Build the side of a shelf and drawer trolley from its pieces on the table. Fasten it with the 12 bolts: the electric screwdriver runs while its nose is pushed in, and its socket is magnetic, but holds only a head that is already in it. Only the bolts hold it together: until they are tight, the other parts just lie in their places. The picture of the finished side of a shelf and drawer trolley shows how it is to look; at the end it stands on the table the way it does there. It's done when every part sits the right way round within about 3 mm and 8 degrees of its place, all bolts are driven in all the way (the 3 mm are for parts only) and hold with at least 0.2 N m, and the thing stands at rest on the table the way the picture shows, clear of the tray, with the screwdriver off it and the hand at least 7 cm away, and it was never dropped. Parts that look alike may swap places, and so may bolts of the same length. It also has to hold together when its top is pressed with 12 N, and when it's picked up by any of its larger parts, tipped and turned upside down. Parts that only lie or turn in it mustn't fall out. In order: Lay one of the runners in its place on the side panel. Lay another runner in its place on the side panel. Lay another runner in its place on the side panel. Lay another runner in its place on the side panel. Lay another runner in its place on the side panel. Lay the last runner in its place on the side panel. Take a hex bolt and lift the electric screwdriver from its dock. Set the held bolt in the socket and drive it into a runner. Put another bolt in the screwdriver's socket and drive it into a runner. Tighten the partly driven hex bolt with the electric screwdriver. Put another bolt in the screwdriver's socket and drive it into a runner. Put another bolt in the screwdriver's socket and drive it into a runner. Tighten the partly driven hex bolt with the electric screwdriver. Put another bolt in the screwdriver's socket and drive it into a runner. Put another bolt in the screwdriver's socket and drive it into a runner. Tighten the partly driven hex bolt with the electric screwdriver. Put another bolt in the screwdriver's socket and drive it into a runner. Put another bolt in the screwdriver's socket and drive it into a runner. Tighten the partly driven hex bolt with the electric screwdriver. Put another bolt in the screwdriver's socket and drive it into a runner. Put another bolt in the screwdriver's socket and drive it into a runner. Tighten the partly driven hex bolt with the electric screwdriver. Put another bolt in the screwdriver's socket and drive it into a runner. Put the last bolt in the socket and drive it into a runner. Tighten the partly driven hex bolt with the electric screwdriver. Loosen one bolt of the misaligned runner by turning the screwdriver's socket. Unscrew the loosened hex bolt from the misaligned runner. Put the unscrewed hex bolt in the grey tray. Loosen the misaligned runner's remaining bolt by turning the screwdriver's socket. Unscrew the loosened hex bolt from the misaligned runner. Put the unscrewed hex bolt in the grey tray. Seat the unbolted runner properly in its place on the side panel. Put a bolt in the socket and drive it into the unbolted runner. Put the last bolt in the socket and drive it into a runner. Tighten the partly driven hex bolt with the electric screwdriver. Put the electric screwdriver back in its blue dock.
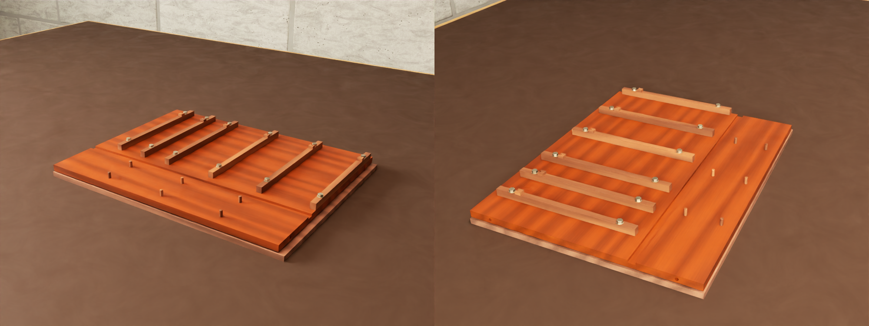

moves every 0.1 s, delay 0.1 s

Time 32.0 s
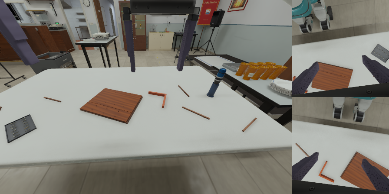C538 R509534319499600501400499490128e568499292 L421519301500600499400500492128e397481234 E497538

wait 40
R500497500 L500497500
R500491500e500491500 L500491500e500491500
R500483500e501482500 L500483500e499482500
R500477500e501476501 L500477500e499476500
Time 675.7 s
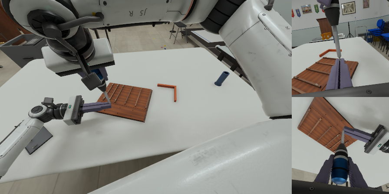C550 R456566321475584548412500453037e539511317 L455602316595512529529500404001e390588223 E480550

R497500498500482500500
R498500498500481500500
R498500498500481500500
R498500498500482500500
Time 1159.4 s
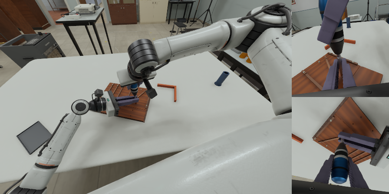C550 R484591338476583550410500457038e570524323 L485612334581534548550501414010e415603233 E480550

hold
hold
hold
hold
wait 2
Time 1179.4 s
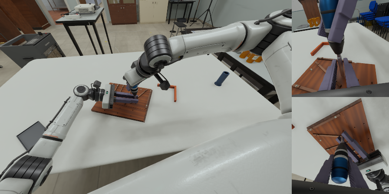C550 R482591338461583539429500429038e581525321 L485611334593533515515501401020e416593250 E480550

hold
hold
hold
hold
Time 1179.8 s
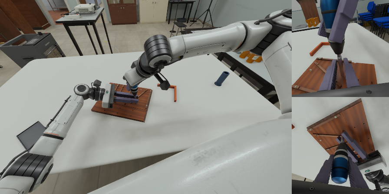C550 R482591338461583539429500429038e581525321 L485611334593533514515500401020e417592251 E480550

hold
hold
hold
hold
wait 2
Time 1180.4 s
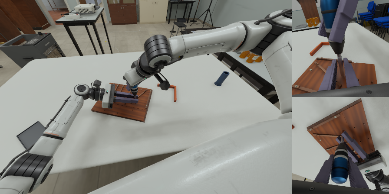C550 R482591338461583539429500429038e581525321 L485611334593534514515500401020e417592251 E480550

hold
hold
hold
hold
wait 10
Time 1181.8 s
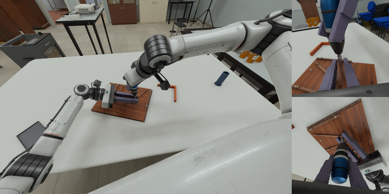C550 R482591338461583539429500429038e581525321 L485611334593534514515500401020e417592251 E480550

hold
hold
hold
hold
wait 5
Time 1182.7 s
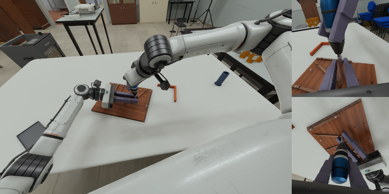C550 R482591338461583539429500429038e581525321 L485611334593534514515500401020e417592251 E480550

hold
hold
hold
hold
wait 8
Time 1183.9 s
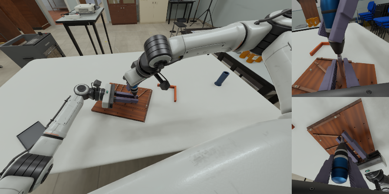C550 R482591338461583539429500429038e581525321 L485611334593534514515500401020e417592251 E480550

L500500500501500500480
hold
L500500499500500500500
hold
L500500500
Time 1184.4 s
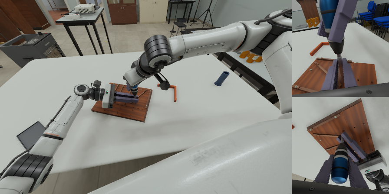C550 R482591338461583539429500429038e581525321 L485611334593533514515501401011e416592251 E480550

hold
hold
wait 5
R500499500500499501500 L500500501500499500500
R500500499500497500500 L500500501500497500500
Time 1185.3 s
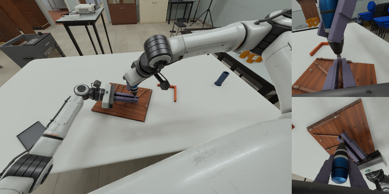C550 R482591338461583539429500429038e581525321 L485611334593533514515501401011e416592251 E480550

R500500499500496500500 L500501501500496500500
R500500499500495500500 L500500501500495500500
R500500500499495500500 L500500501500495500500
R500500499499496500500 L500500500500496500500
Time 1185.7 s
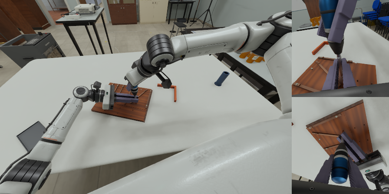C550 R482591338458583536435500424038e582526321 L485611334592534520521501402011e415594248 E480550

R500500499500496500500 L500500500500496499500
R500500499500496500500 L500500500500496499500
R500500499500496500500 L500500500500495500500
R500500499500495500500 L500500500500495500500
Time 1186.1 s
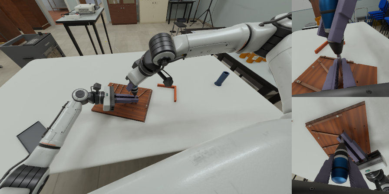C550 R482591338456583534439500420038e584527320 L485611334590534526528501404011e415596245 E480550

R500500499500495500500 L500500500500496500500
R500500499499496500500 L500500500500496499500
R500500499500496500500 L500500500500496499500
R500500498500496500500 L500500500500496500500
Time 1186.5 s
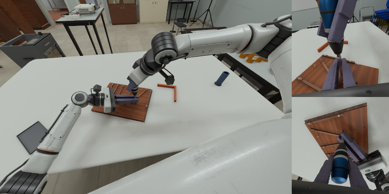C550 R482591337454583530445500416038e586527320 L485611334588534533534501406011e414598241 E480550

R500500499499495500500 L500500500500495500500
R499500499499495500500 L500500500500495499500
R499500499499496500500 L500500500500496499500
R500500499500496500500 L500500500500496499500
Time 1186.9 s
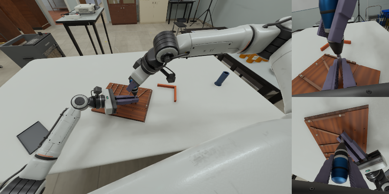C550 R482591337452583527451500413038e587528319 L485611334586534539541501409011e413600238 E480550

R500500499499496500500 L500500500500496500500e496501495
R500500499499496500500 L500500500500496500500
R500500499499496500500 L500500500500496500500
R500500499500495500500 L500500500500496499500
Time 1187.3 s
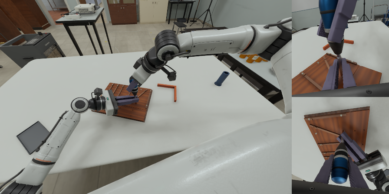C550 R482591337450583524457500410038e588528319 L485611334583534545547501412011e412601235 E480550

R499500499500495500500 L499499500500496499500
R499500499499496500500 L499500500500496500500
R500500499499496500500 L499500500500495500500
R500500499500496500500 L499500500500495500500
